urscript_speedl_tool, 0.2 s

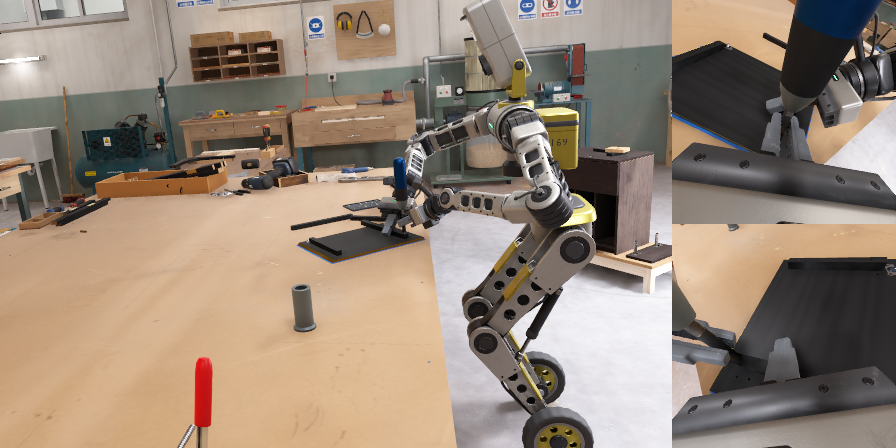R 111 498 1715, -46 58 -68, -83 0 56, 0. L 161 461 1681, -59 44 68, 73 -9 68, 10. Base. Camera 521, -2 26 97, 100 8 0

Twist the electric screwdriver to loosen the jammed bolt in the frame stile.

speedl(in_tool([0.000, 0.000, 0.000, 0.00, 0.00, 0.00]), a=5) # right
rq_move(255) # right
speedl(in_tool([0.000, 0.000, 0.000, 0.00, 0.00, 0.00]), a=5) # left
rq_move(254) # left
set_base([0.000, 0.000, 0.00])
